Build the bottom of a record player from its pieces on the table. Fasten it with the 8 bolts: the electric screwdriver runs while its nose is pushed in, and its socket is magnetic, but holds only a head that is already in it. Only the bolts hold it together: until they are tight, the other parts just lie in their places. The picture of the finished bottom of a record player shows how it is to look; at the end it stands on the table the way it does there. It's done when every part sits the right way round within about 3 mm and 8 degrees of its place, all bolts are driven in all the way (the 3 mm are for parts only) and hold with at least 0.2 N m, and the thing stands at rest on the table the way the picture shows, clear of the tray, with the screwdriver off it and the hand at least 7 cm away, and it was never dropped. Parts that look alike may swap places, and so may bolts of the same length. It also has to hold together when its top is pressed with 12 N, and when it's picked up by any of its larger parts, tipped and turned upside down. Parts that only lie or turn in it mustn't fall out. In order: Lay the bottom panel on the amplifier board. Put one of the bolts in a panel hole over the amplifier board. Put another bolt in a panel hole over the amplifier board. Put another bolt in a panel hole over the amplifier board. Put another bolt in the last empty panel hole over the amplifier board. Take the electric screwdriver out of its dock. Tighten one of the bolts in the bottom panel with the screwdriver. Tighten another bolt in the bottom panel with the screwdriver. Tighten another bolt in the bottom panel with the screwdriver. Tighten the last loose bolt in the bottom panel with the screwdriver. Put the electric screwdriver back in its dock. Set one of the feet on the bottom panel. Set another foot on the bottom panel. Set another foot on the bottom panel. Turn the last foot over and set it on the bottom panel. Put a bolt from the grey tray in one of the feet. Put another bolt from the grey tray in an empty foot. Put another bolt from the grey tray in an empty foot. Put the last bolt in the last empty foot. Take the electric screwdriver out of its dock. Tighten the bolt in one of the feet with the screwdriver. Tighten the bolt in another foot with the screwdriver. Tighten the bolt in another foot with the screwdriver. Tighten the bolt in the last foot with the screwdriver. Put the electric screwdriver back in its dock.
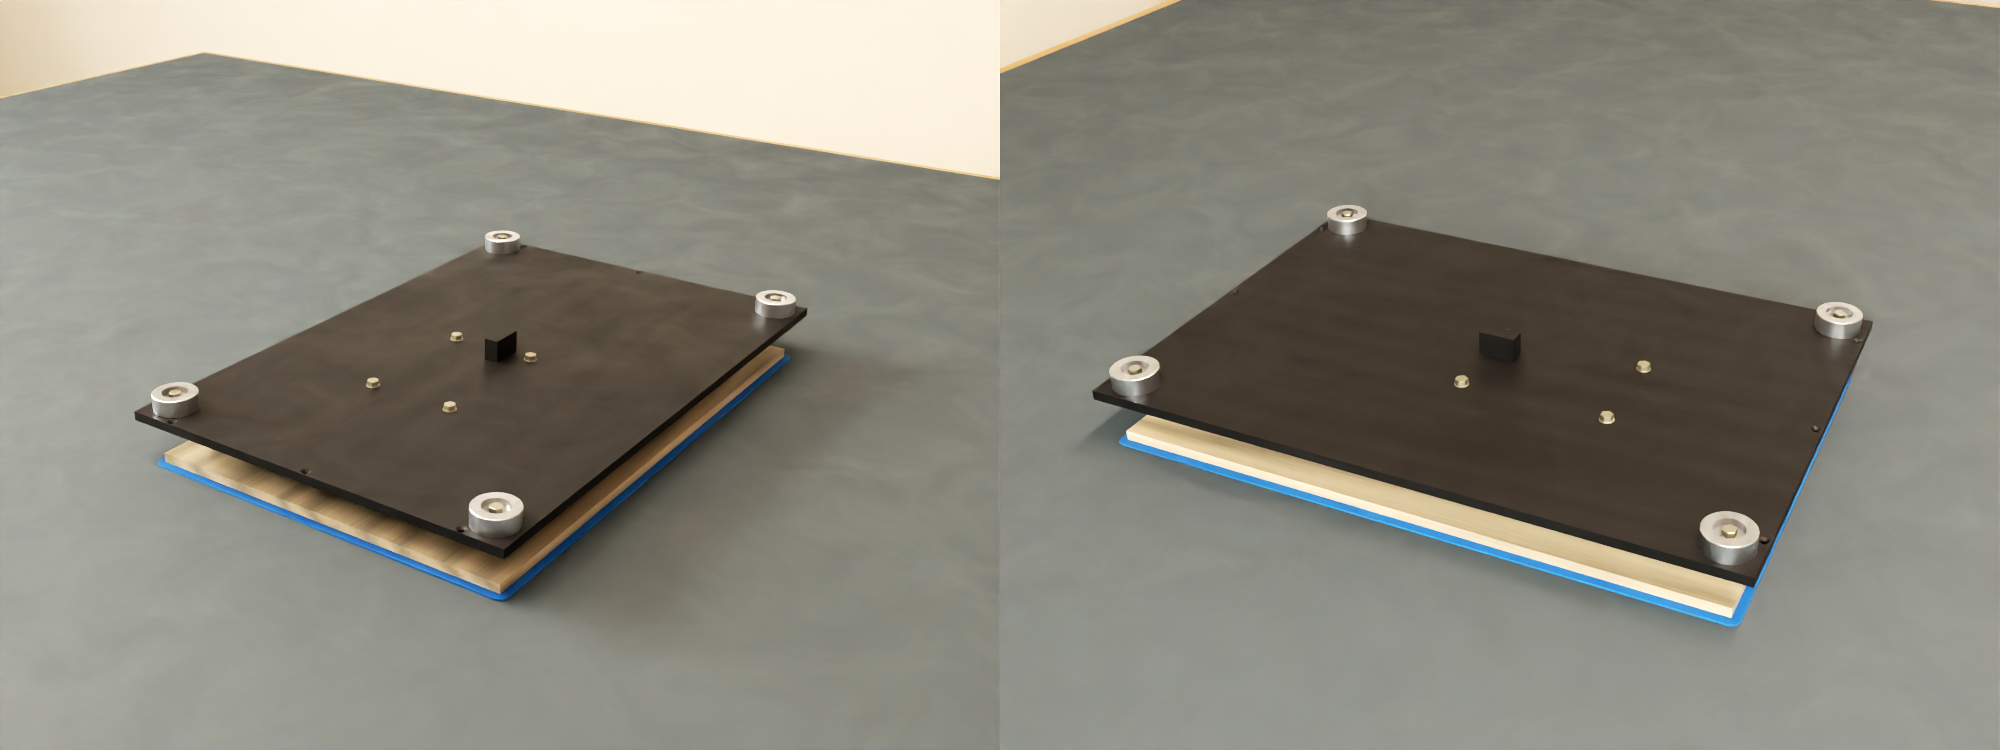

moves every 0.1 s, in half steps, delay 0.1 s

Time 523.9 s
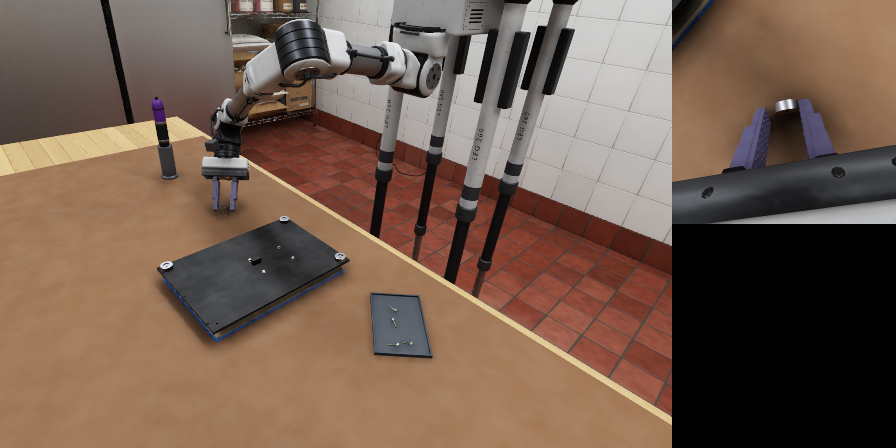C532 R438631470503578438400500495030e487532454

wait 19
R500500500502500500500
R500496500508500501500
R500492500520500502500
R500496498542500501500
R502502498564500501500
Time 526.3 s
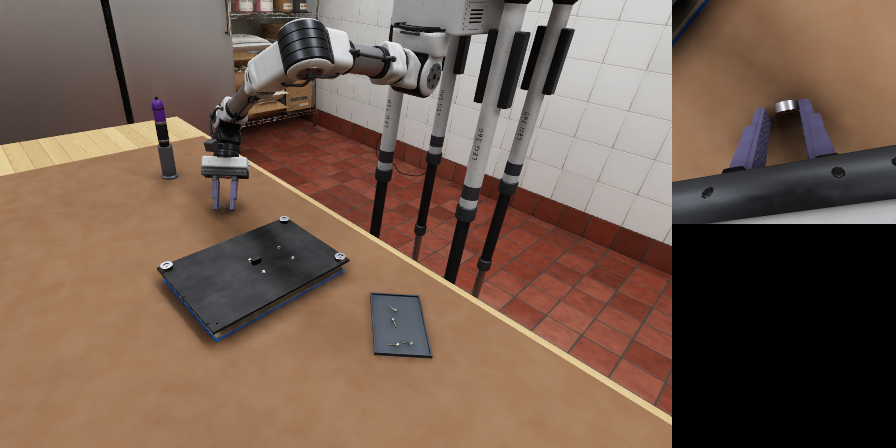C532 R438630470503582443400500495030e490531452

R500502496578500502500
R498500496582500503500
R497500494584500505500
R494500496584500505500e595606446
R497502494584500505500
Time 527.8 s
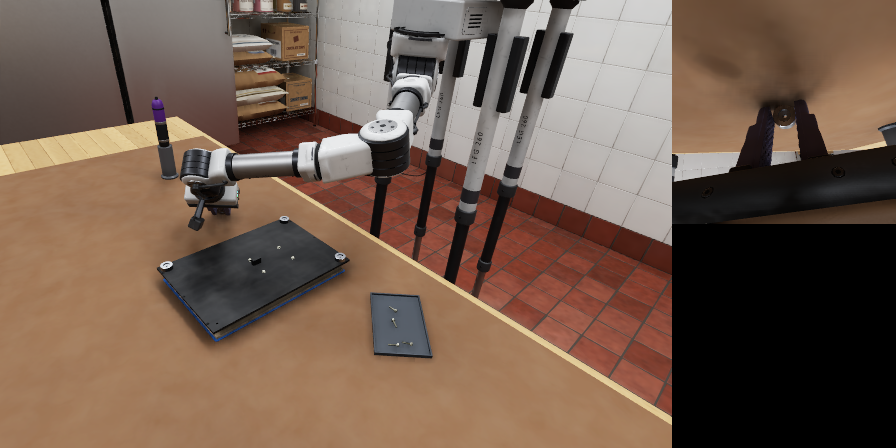C532 R437631468496578563400499494022e528568428

R500500500500500498492
R500494500
R500488498500500500500
R500486498
R500488498
R500492500
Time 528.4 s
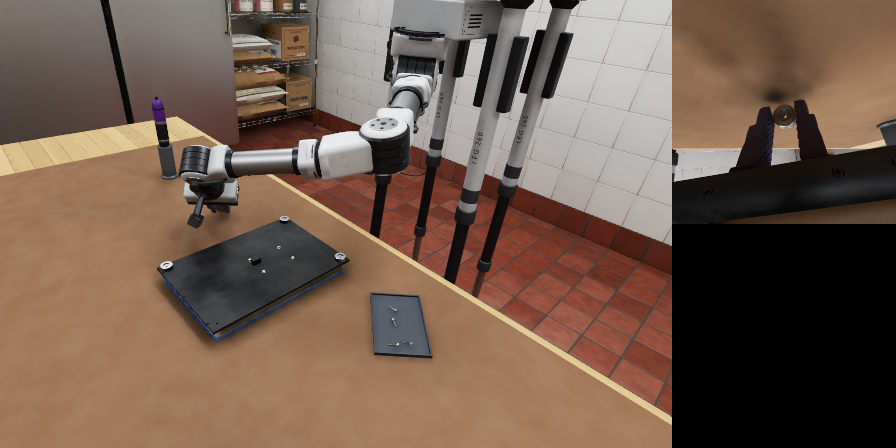C532 R437629468496578563400500494022e528567428

hold
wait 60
R500498498
R500490494498500500500
R503480488494502500500
R507458468486506501500
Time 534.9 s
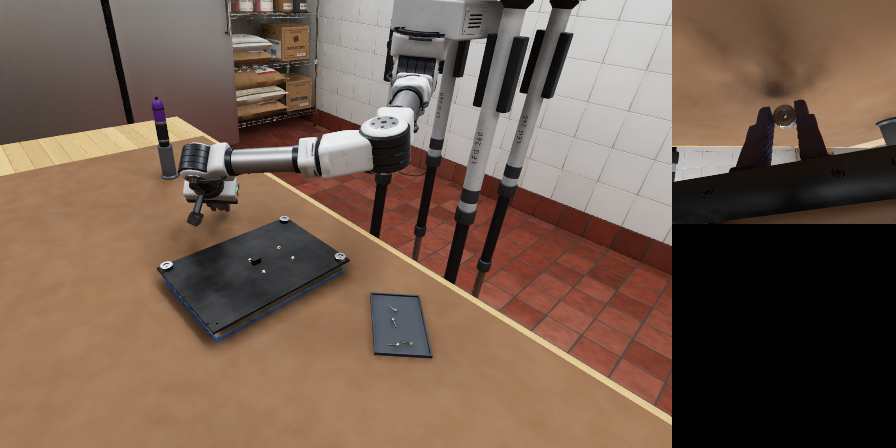C532 R437627468496578563400500494022e529566427

R512442447476510500500
R516442423466514501500
R518458407458516501500
R521476397454518502500
R523490398453518504500
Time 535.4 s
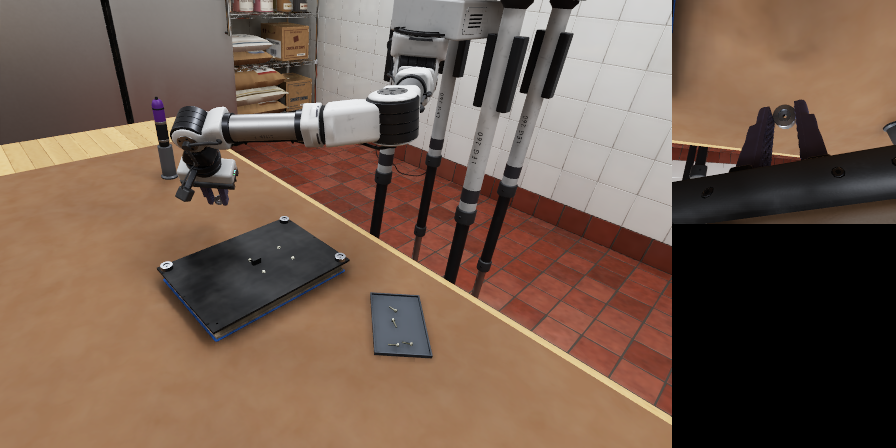C532 R441615452501591542400499504022e530551426

R522496400453518506500
R522498401453518508500
R522498400453518510500
R520498399453518510500
R521498395455518512500
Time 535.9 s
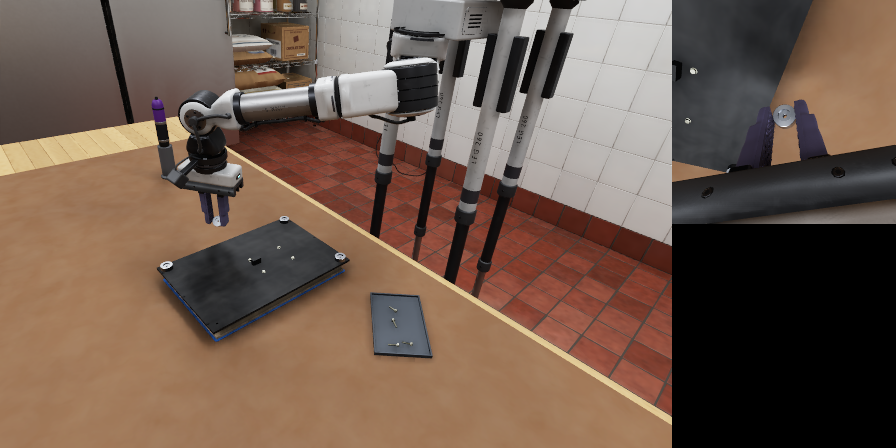C532 R447614426499600502402498521022e537538426

R523498394455518514500
R525502392456518516500
R525504392456518516500
R523504392456520518500
R523502394456520520500
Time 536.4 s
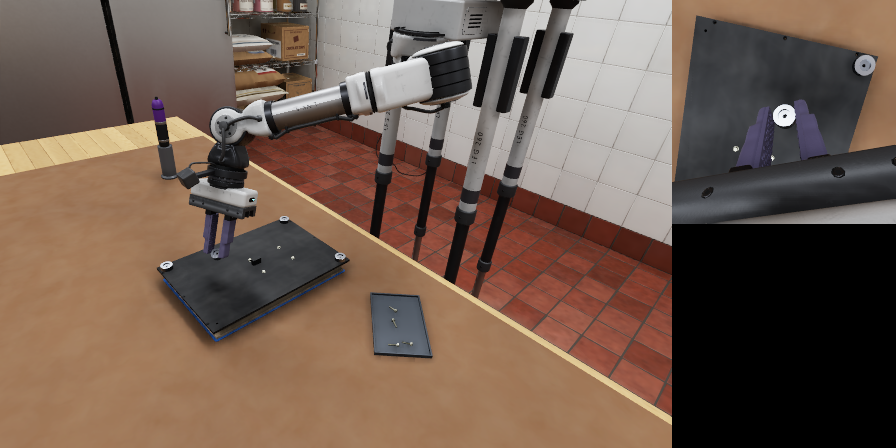C532 R453614398484592464407498537022e549533425

R525502398458518521500
R522504403462516523500
R517506421468514519500
R513512441477512516500
R507522466485506511500
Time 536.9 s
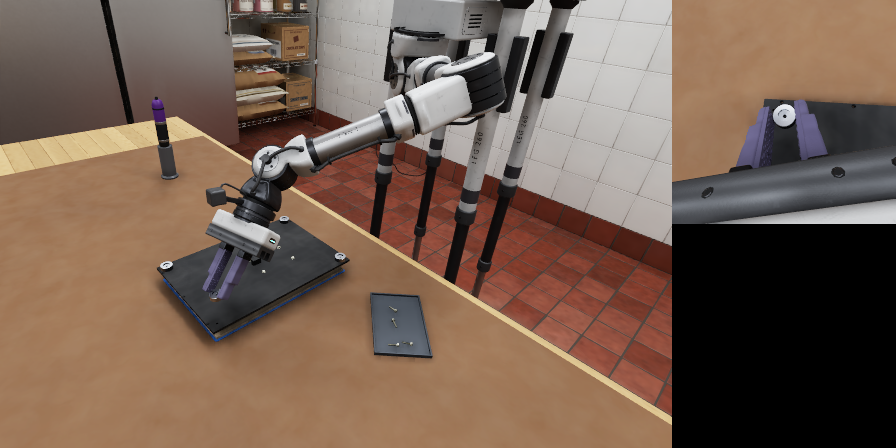C532 R459615373462570439414499552022e563538424

R505536484492502505500
R500536496
R500526498
hold
hold
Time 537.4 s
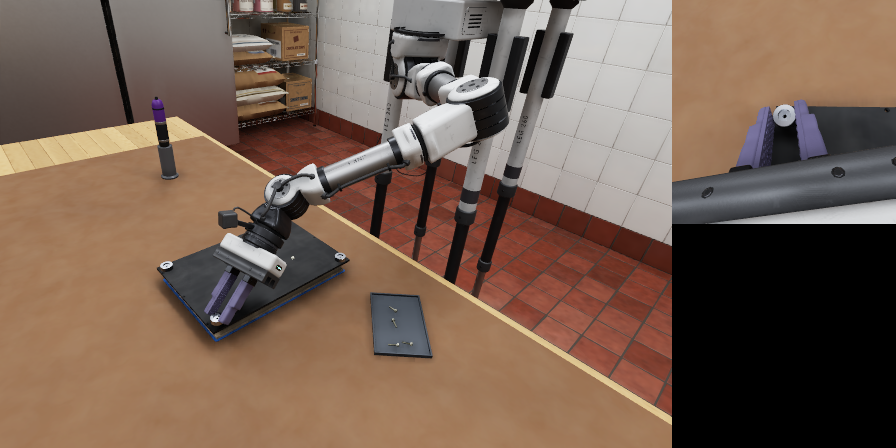C532 R460622368457563435416499555022e566547424

R500500500
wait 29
R500502500
R498504502
R498504502
R500504500
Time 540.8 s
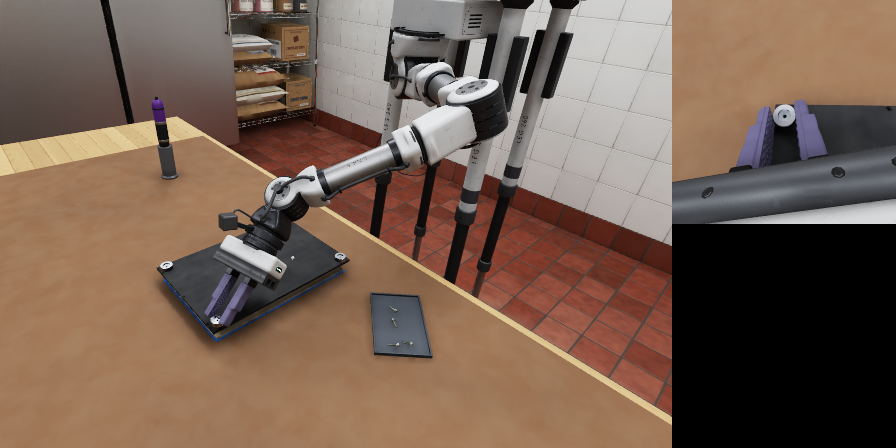C532 R460623368457563435416499554022e566547424

hold
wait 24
R498500500
R496502500
hold
hold
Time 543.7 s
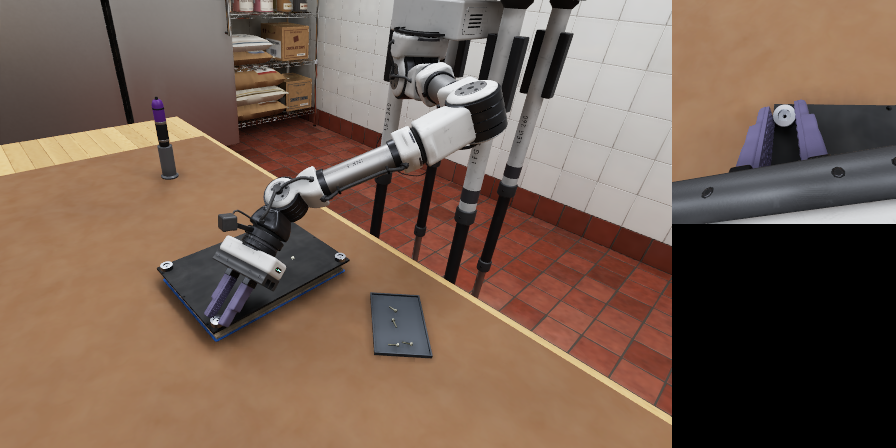C532 R460623368457563435416499554022e565548424

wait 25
R500500502
hold
R498502500
hold
hold
hold
hold
hold
hold
hold
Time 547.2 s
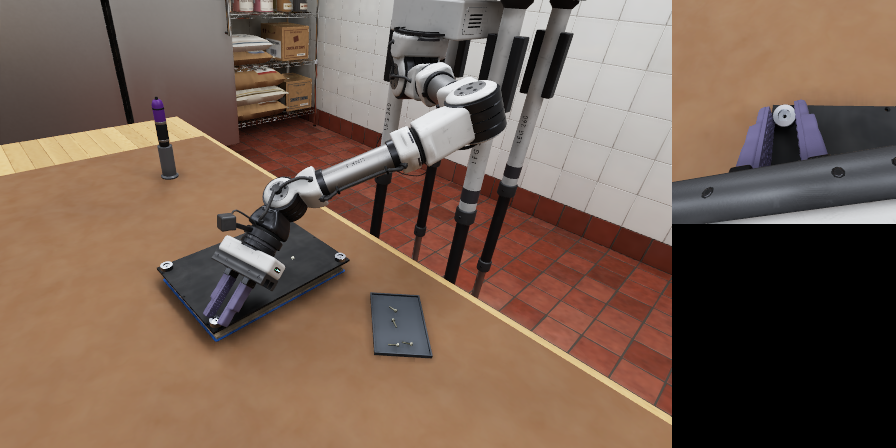C532 R460623368457563435416499554022e565548424

hold
hold
hold
hold
hold
hold
hold
hold
hold
hold
hold
hold
hold
hold
hold
hold
hold
hold
R500502500
R502502500
hold
hold
R500502498
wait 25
R500502500500500500515
R500502500500500500508
hold
hold
hold
hold
hold
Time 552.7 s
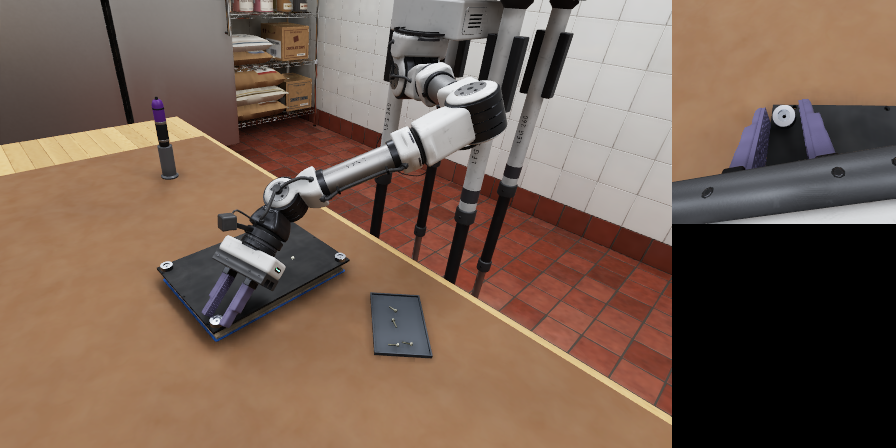C532 R460623368457563435416499555030e565548424

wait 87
R500500498
R502492500
R508478501502500500484
R522460506
R541454509
R569468516
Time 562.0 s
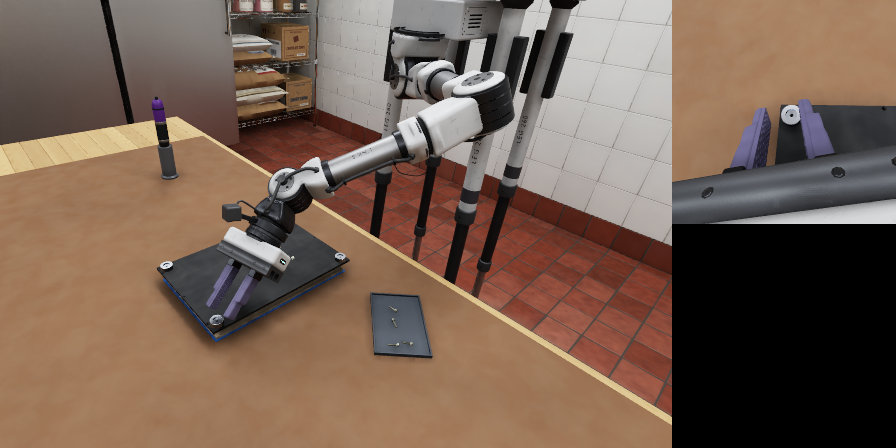C532 R463618369457563436416498554022e568544424

R591486520
R603494521
R605496519
R607500519
R609502517502498498500
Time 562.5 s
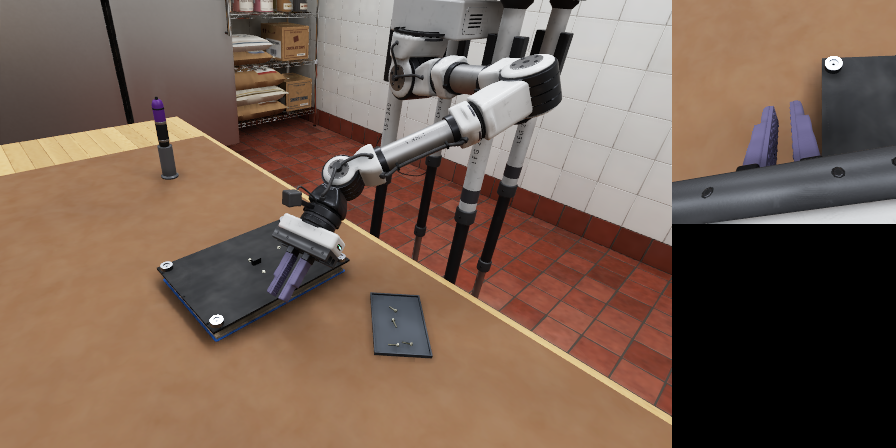C532 R487614375457563436416498554014e589537431

R611500517506490497500
R611498517513480493500
R607498515523464488500e533454535
R605498511533452485500e522472524
R601502512543444486500e509476515
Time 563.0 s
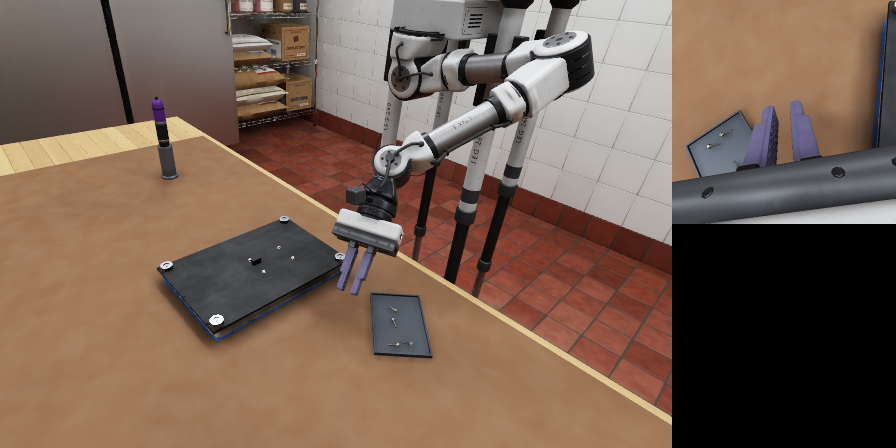C532 R516614379473573437407498538014e606529443

R593504512547440488500e505496506
R573506510547438492500e497512494
R549512508546442498500
R524528504538452501500
R508544503528464502500
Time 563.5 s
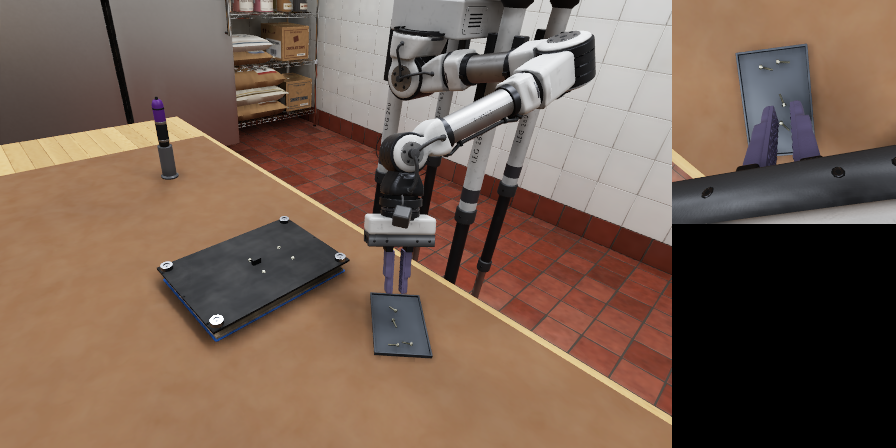C532 R535616382503594466401499487014e607528444

R500558500516480501500
R498556498508490501500
R500540500
R498522500
hold
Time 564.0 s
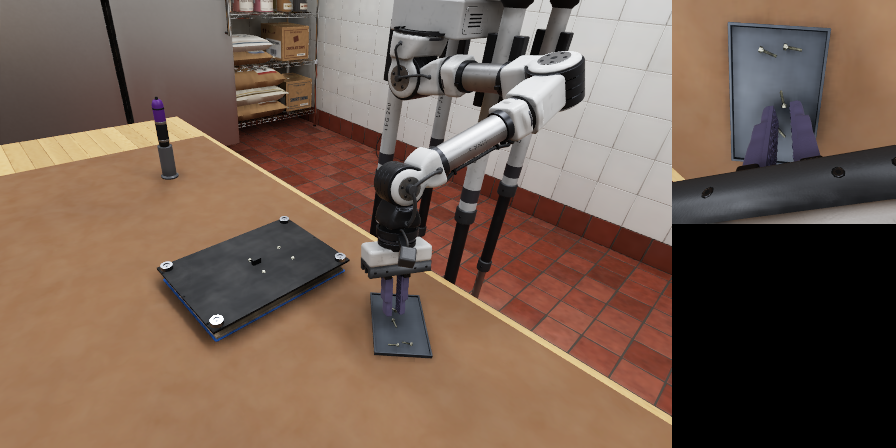C532 R535628382506597477404500473014e603536439

R500502500
hold
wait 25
R500502500
R500504498
R500508498
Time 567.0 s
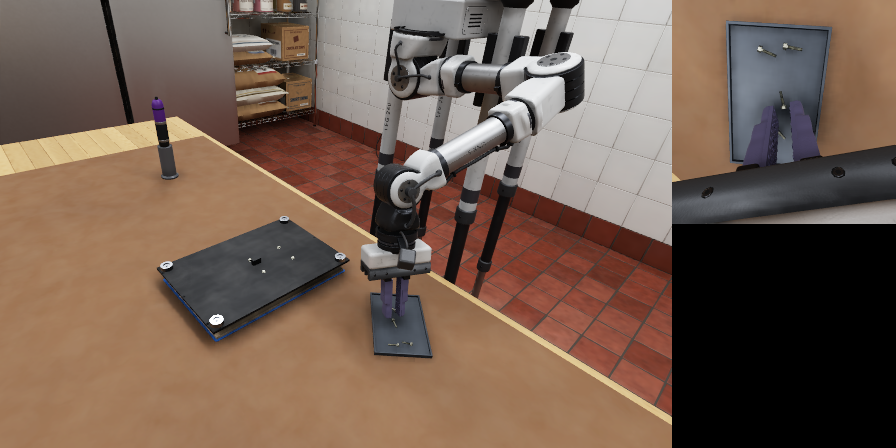C532 R535629382506597477404500473014e603537439

R500512498498498500500
R500516500
R500512500
R500508500
hold
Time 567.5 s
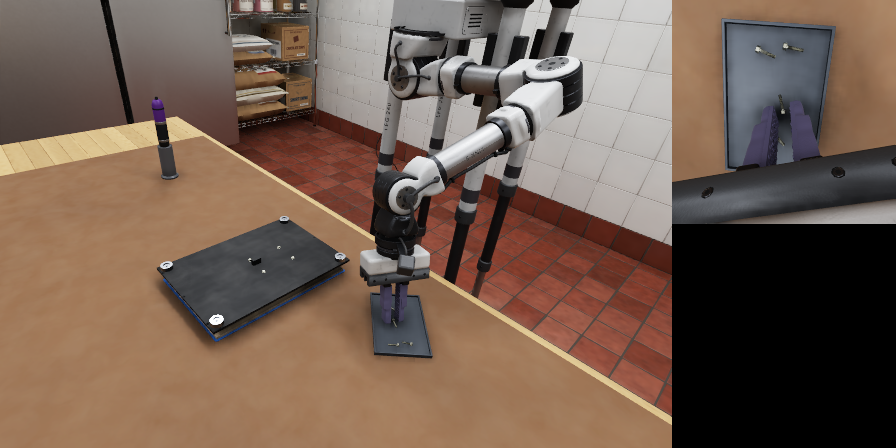C532 R535631382507597476404500472014e603538438

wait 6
R500504502500500502492
hold
hold
hold
hold
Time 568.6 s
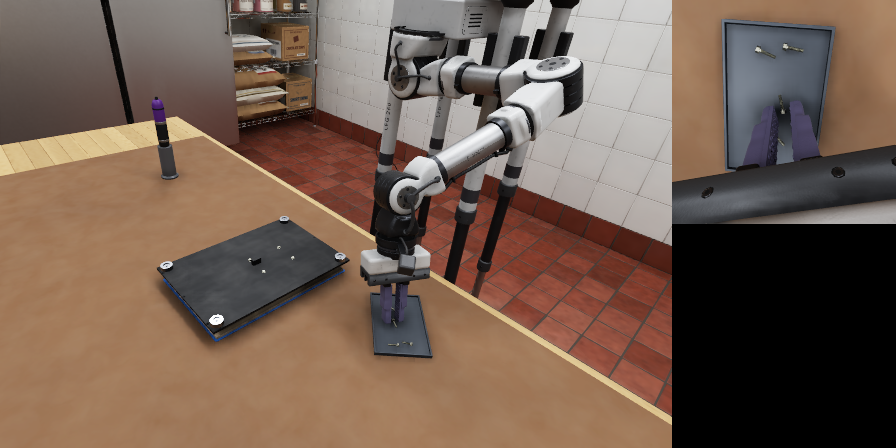C532 R535631382506597476404499472011e603539439

R500504500
R500500500
R500492500502500500497
R500484500500500500504
R502478500
R502480500
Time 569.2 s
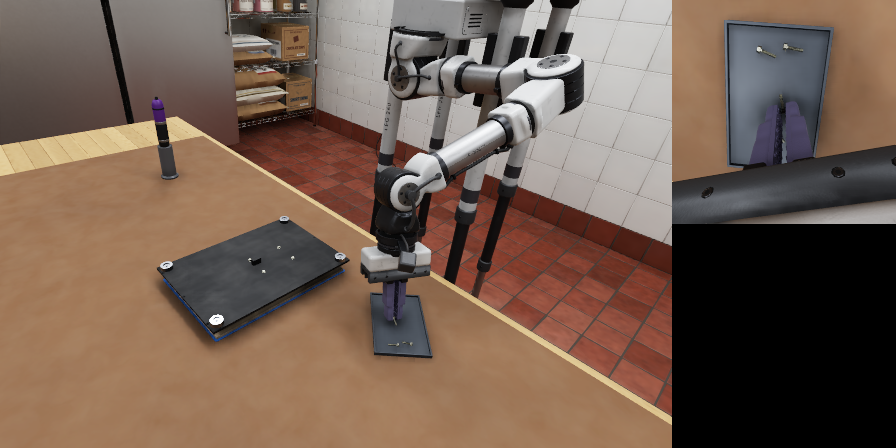C532 R535629382506597476404499472006e603538439

R500488500
hold
hold
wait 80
R500494502502498500500
R498486504506498500500
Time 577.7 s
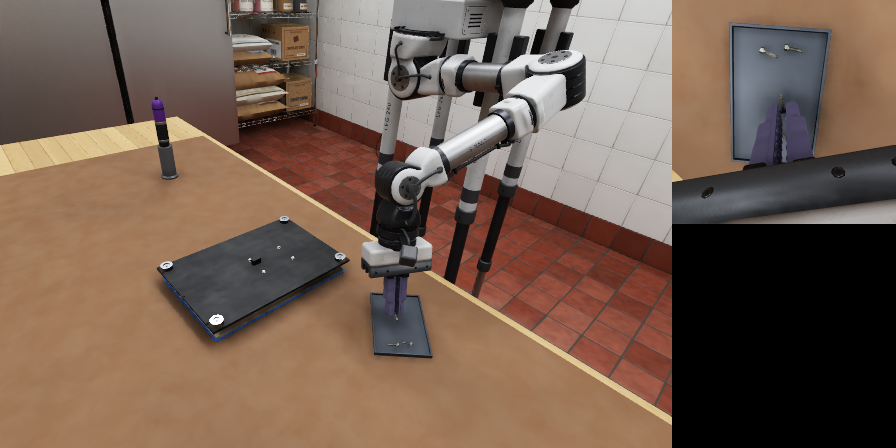C532 R535627382506597476404499472007e604536440

R493470511516494503500
R484452525528490504500
R475446536541486509500
R468452544553484512500
R466470549561482517500
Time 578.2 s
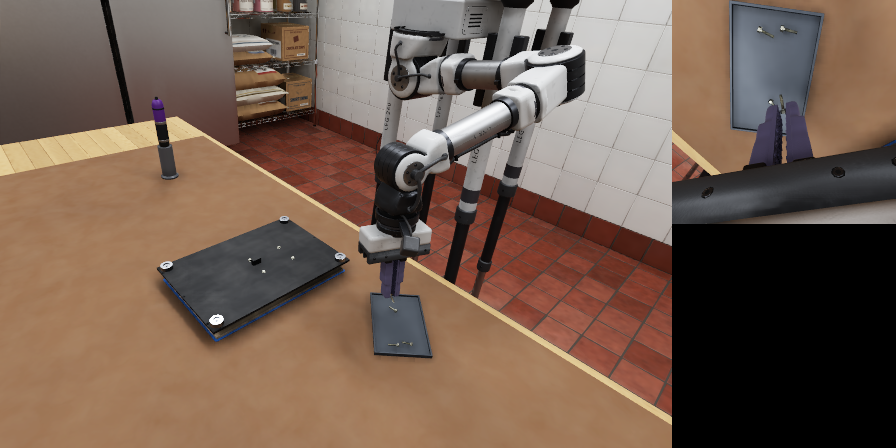C532 R532618387503600495406501466007e602534439

R461486553563482519500
R459498555560482521500
R457500555560484525500
R461502555558484527500
R463502557558484529500
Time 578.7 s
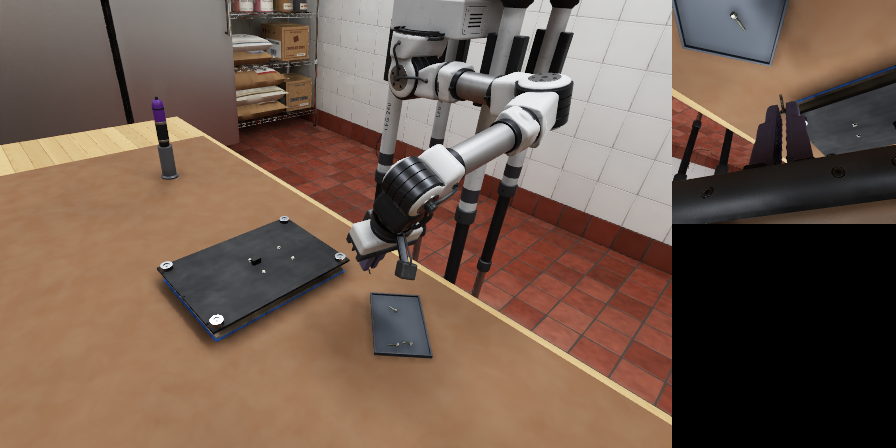C532 R522614400482587545412506454007e598546434

R465502555556484531500
R468504551553486533500
R472502546546488530500
R479500538538490527500
R486504527525492518500
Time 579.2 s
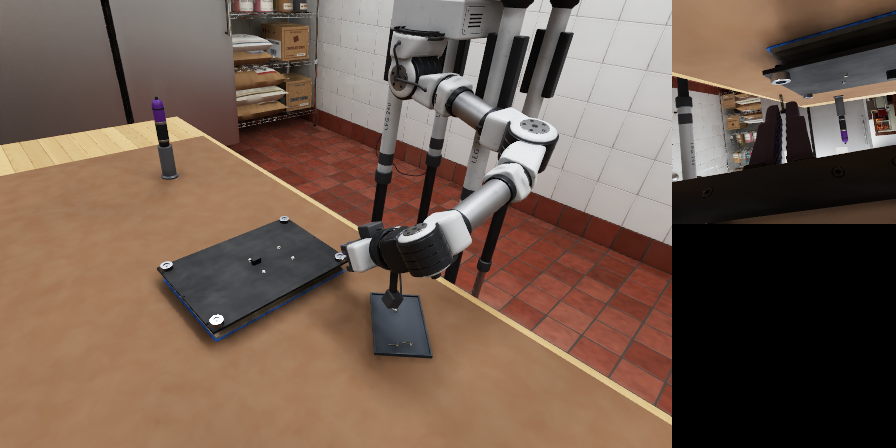C532 R513614413455549575416506445007e598568436

R491512513513496511500
R494516505
R496518500
R498514500
hold
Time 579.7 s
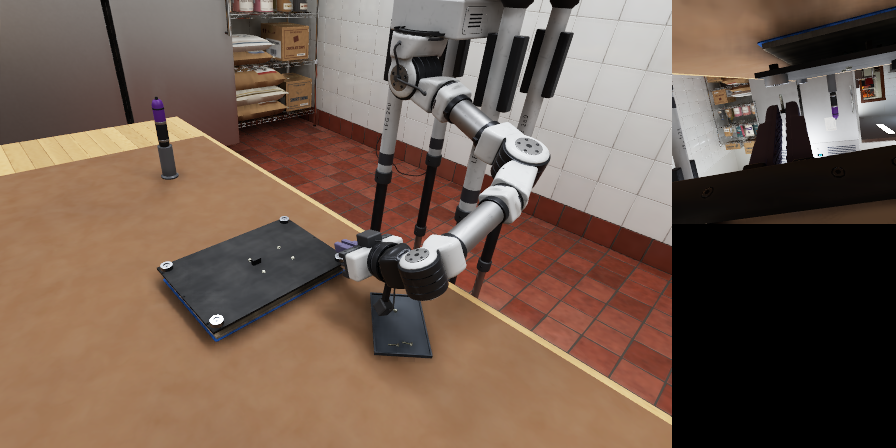C532 R511616417448535578418505443007e598576438

hold
hold
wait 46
R500502500
R500504500
R502506502
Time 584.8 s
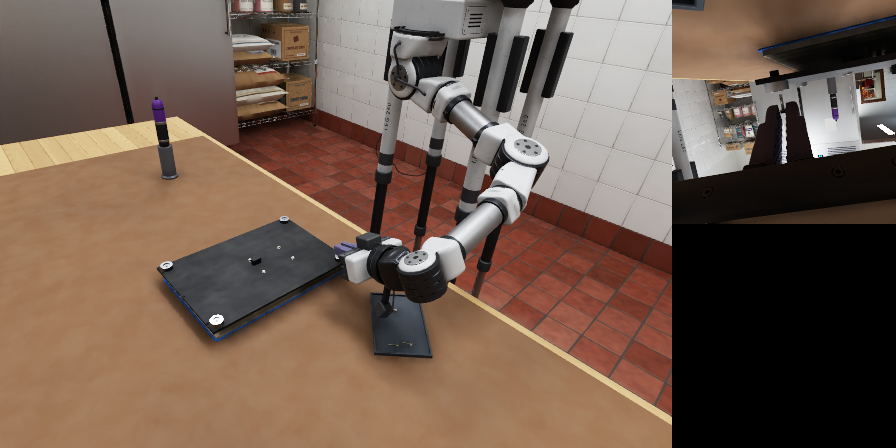C532 R511618417448535578418505443007e598577438

R502506502
R500504502
hold
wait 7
R502500500
R502502500
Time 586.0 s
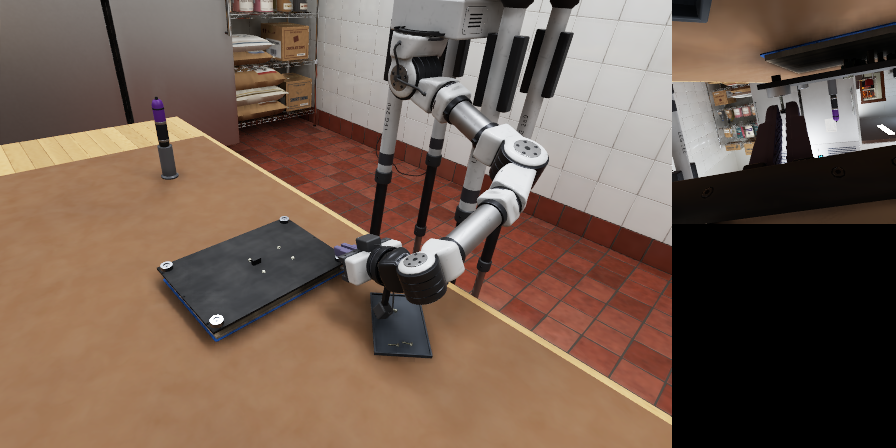C532 R511619417448535578418505443007e598577439

R502504500
hold
R500504500
hold
hold
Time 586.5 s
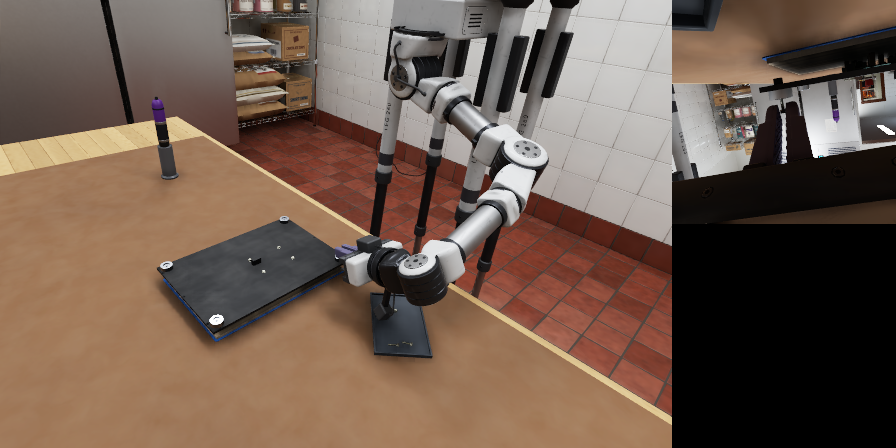C532 R511620418448535578418505443007e598577439

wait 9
R500502500
hold
R502504500502500500515
R502502500502500500505
R500500500500500500500
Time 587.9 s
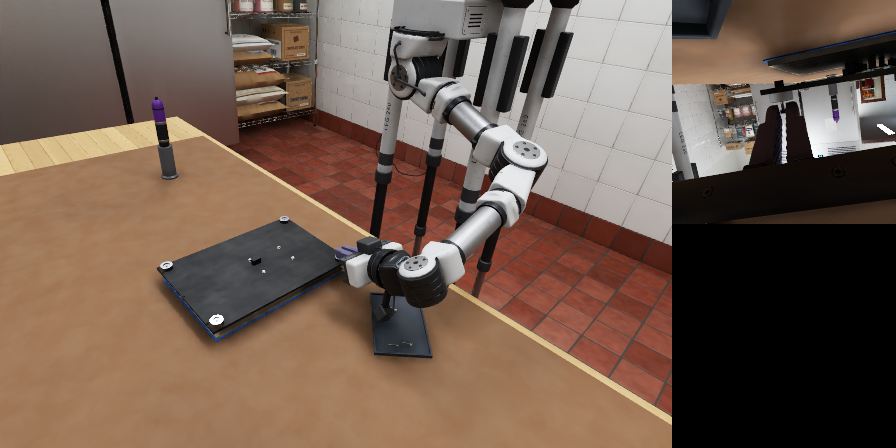C532 R511620418448535578418505443007e598578439

hold
R500500500
hold
hold
hold
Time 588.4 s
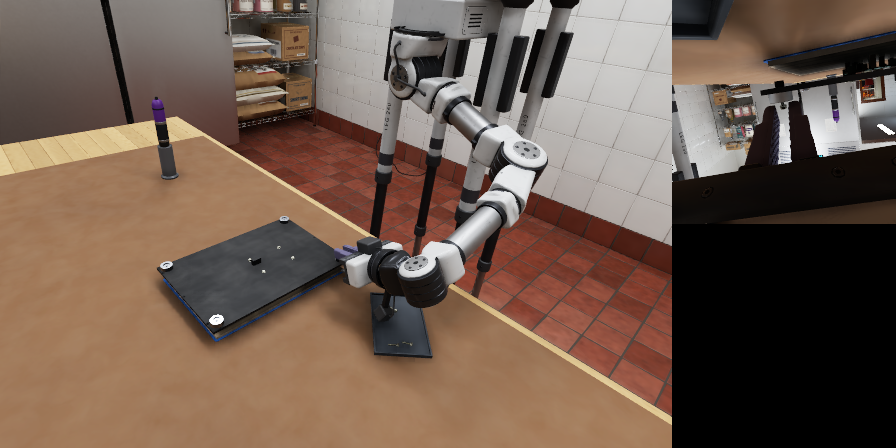C532 R511620418448535578418505443012e598578439

hold
hold
hold
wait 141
R500496500
R500488500
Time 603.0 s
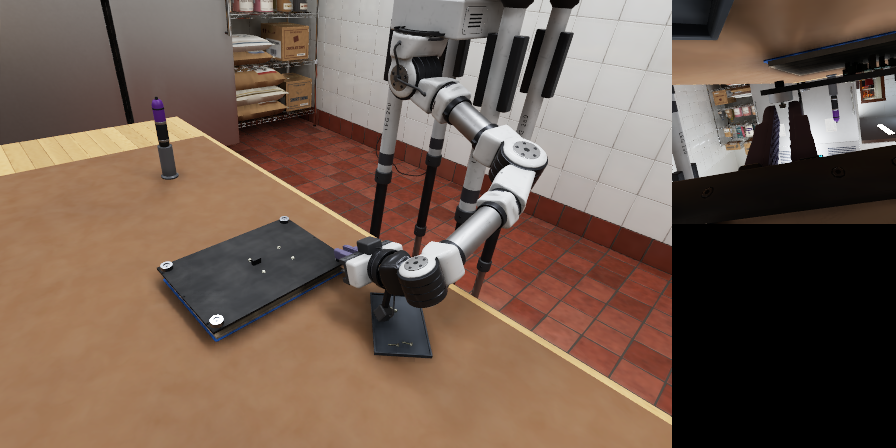C532 R511620418448535578418505443012e598578439

R505478492500496500500
R514472481498492498500
R523472462494486498500
R533484437492478495500e522474506
R543494417490470495500
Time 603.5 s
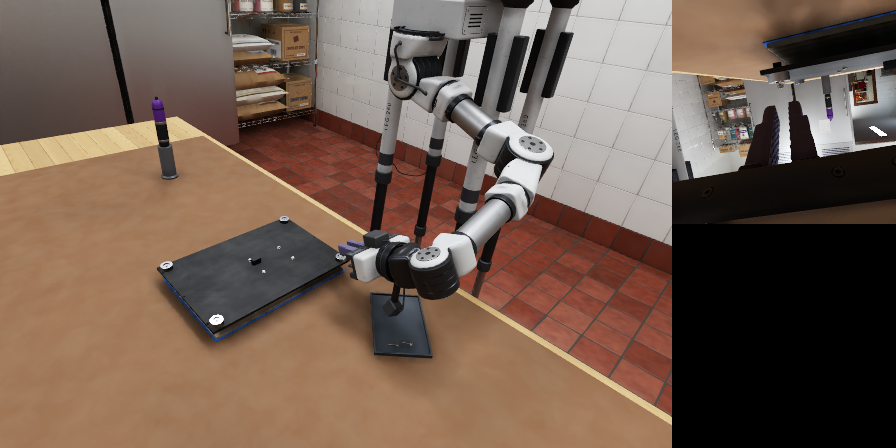C532 R514615414444537574421505439012e601575440

R550500408491466493500
R552500406491466493500
R554502404491466491500
R556502404489466491500e508480501
R556498408489466491500
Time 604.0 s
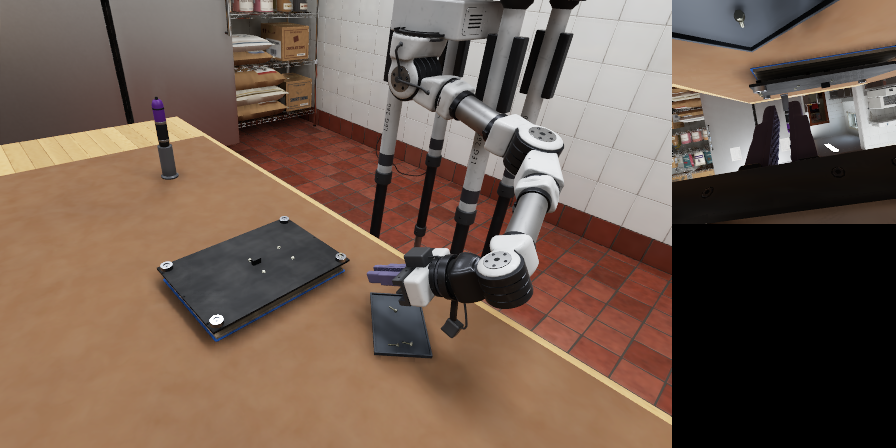C532 R527614390428546553442503419012e605571441

R551504416491468491500
R542520429493474493500
R528542448494480496500
R517558469
R507556485498496498500
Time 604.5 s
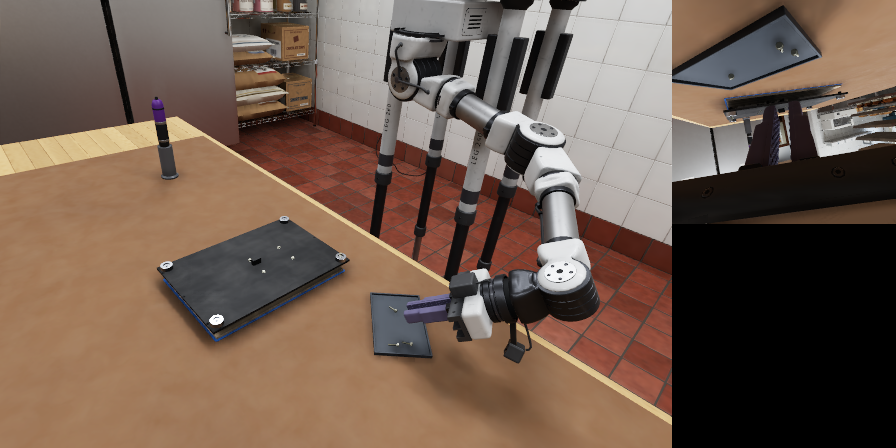C532 R538617372421553531463500407012e604569440

R500540494500498498500
R500522498
hold
hold
hold
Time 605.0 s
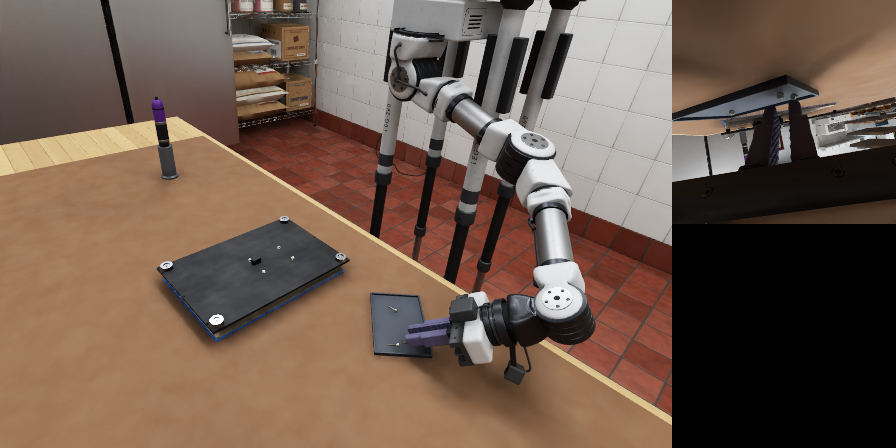C532 R540627369421555528467500406012e601574439

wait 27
R500502500
R502504500
R504508498
R506514499
R502514498
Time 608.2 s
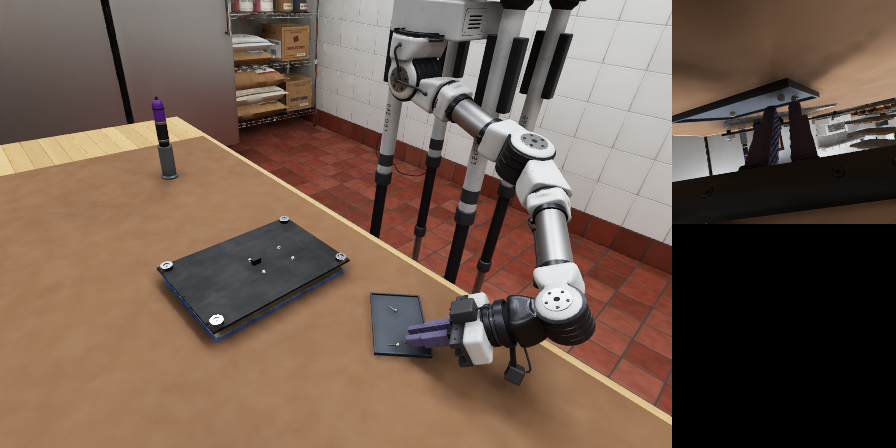C532 R540628369421555528467500406012e600574439

R500510500
hold
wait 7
R500502500500500500495
hold
hold
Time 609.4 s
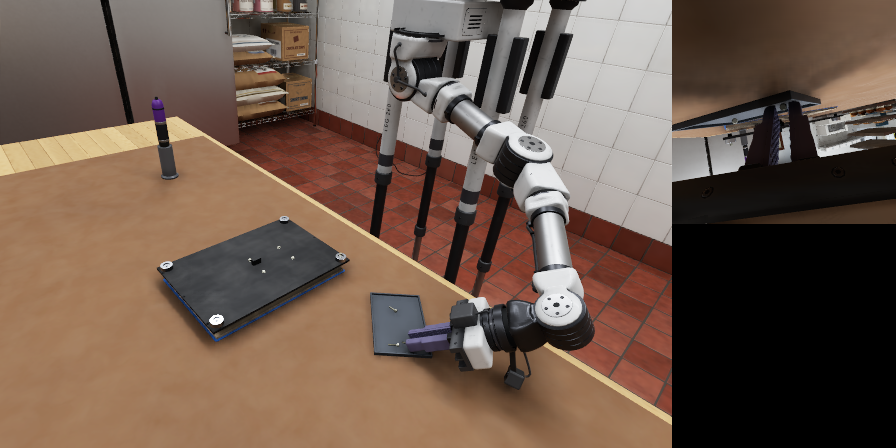C532 R541630369421554528467500406011e600575439

hold
R500502498500498500497
hold
R500498500
R498490502
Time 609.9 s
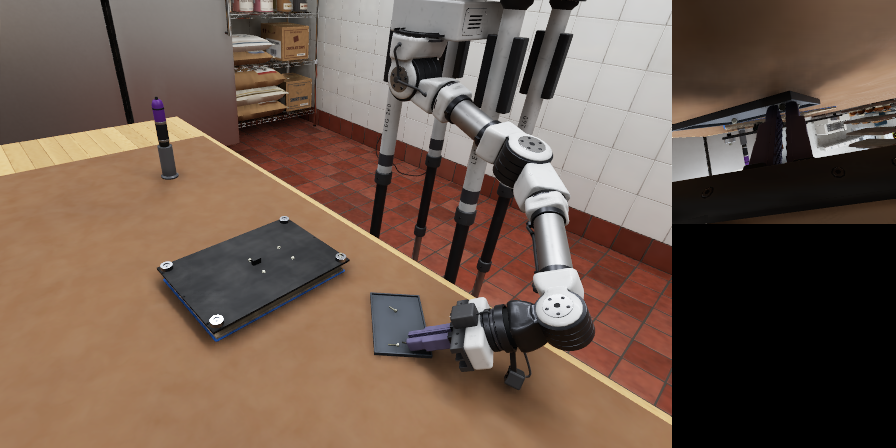C532 R541630368421554528467500406006e600575439

R500482502
R502476500
R502480500
hold
hold
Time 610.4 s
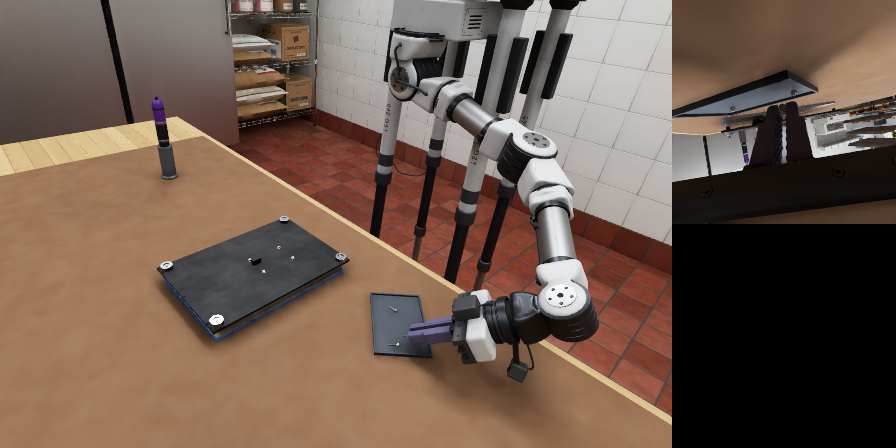C532 R541626369421554527467500406006e602573439

hold
hold
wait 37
R496494500498502498500e498488496
R490488499498504496500
R472470500495510488500
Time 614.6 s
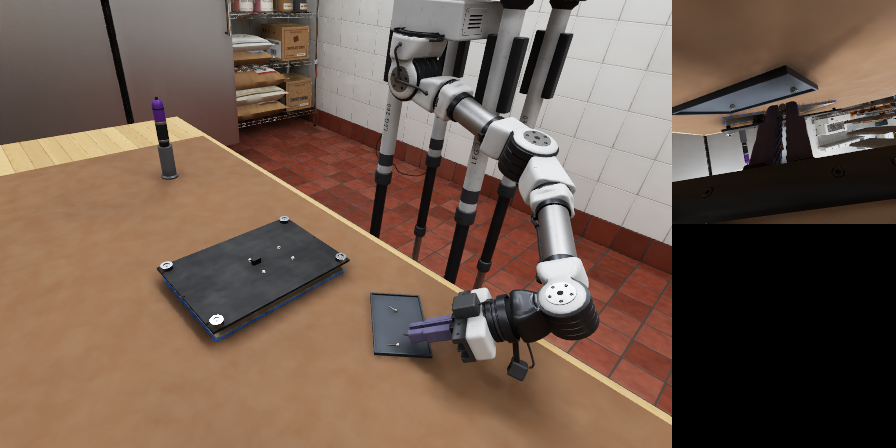C532 R540625369421555528466500406006e602572439

R450452500492518479500
R426446500485526469500
R409456503479532460500
R399474504474538456500
R393488505470538455500
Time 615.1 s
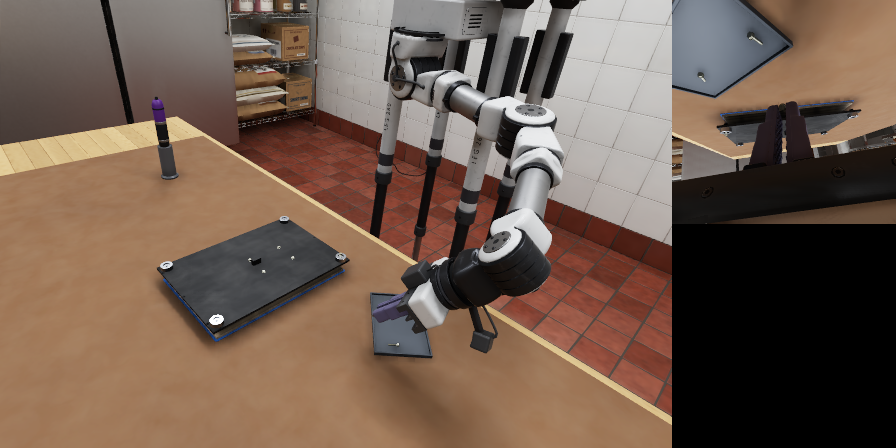C532 R523614369445576534447500415006e593558432

R393498505465538457500
R393500505463538459500
R396500501461538463500e393444485
R400500500459538466500
R402500502456538468500
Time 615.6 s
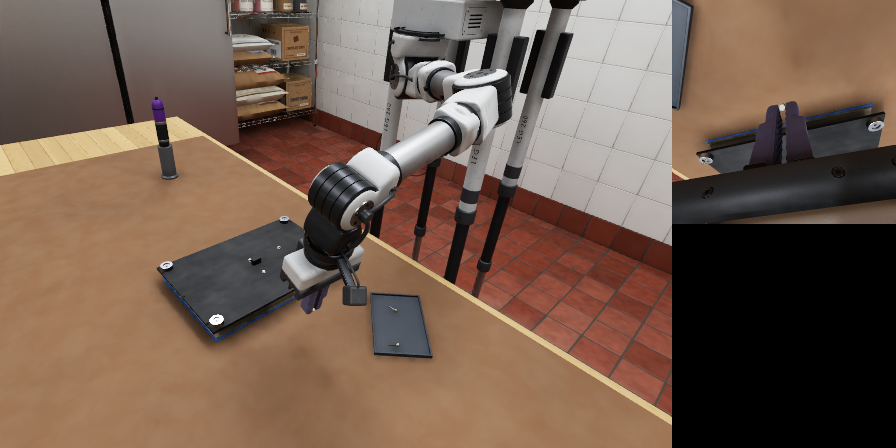C532 R499614369484597520424501435006e567543424

R397502506454538470500
R395500509454538474500
R395500509453536480500
R407498506457532484500
R423498504463526489500
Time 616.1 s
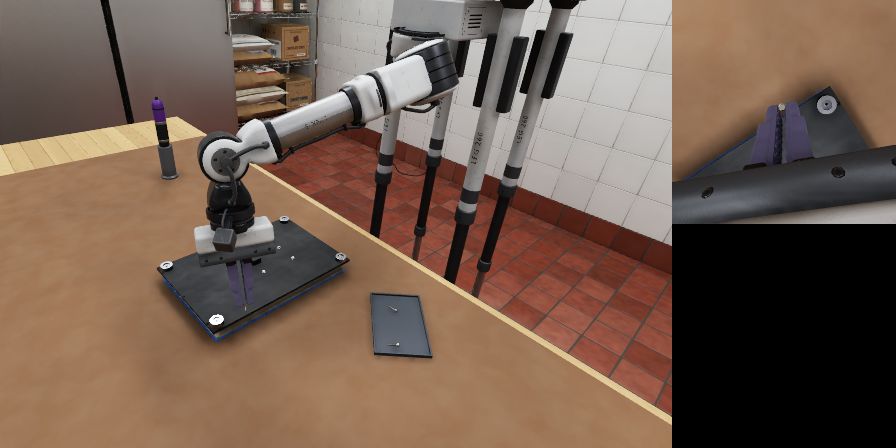C532 R469614371511597477406503467006e541533426

R450506500474518494500
R472522500486510497500
R490528499
R498524500
R502514498
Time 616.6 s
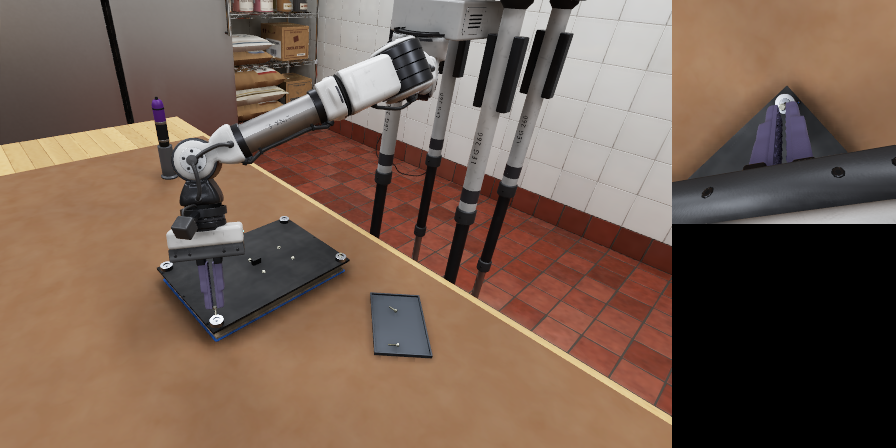C532 R460618371512591461403503477006e531533428

R500508500
hold
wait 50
R502500498
R502502496
R502504498
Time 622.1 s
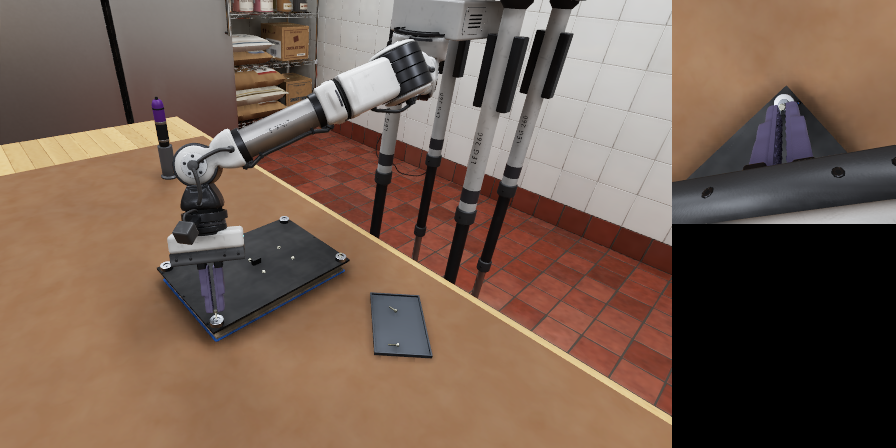C532 R460620371512591461403503477006e531535428

R502504500
hold
hold
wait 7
R498500498
R498502498
